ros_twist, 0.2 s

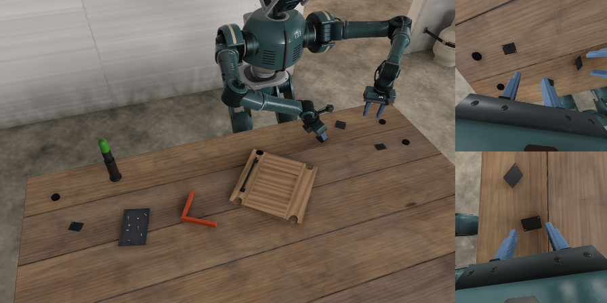R 392 93 811, -11 52 -85, 98 20 -1, 58. L 451 282 922, 0 1 -100, -50 -87 -1, 42. Base. Camera 1299 -617 1847, -65 21 -73, 30 95 0

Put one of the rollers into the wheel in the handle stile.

right_twist: {linear: {x: -0.007, y: 0.026, z: -0.038}, angular: {x: 0.00, y: 0.00, z: 0.00}}
right_gripper: {position: 0.058}
left_twist: {linear: {x: 0.000, y: 0.000, z: 0.000}, angular: {x: 0.00, y: 0.00, z: 0.00}}
left_gripper: {position: 0.042}
cmd_vel: {linear: {x: 0.000, y: 0.000}, angular: {z: 0.00}}
